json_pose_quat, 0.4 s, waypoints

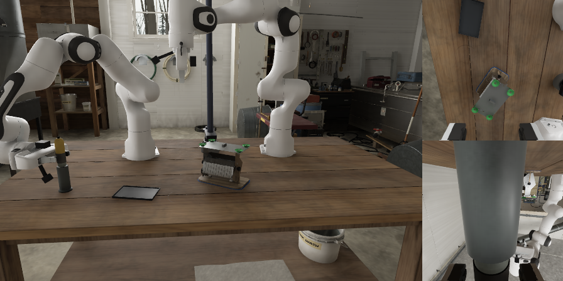R 441 -590 134, 26 97 0, -97 26 0, 54. L 397 -143 408, -1 0 -100, -100 0 1, 54. Camera 1491 -137 473, -96 9 -27, 9 100 1
{"right": {"position": [0.441, -0.590, 0.134], "rotation": [0.560, -0.430, 0.563, 0.430], "gripper": 0.054}, "left": {"position": [0.397, -0.143, 0.408], "rotation": [0.002, 0.707, -0.707, -0.001], "gripper": 0.054}}

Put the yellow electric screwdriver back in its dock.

{"right": {"position": [0.429, -0.636, 0.133]}}
